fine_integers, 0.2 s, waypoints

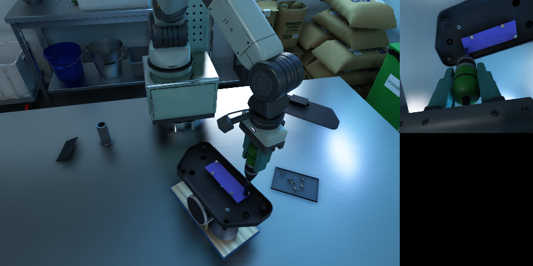R 502 103 1032, 0 -2 -100, -96 -27 0, 36. Camera 883 -114 1517, -70 16 -69, 20 98 2
50230,10293,103200,24910,-18908,185,3585

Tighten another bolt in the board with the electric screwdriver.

50230,10293,103501,24910,-18907,180,2588
